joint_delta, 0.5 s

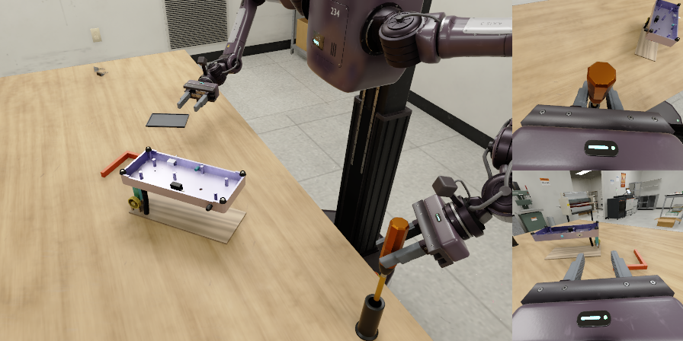R joints 52 82 -107 107 37 24 -114, 477 -241 159, 70 71 -11, 71 -70 0, 50. L joints 61 123 -86 98 -24 45 62, 354 581 245, 67 -36 -65, -48 -88 0, 29. Torso joints 726. Base. Camera 757 924 782, -33 -73 -60, -91 41 0

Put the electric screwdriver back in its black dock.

L524457404475566470486491 B500500500
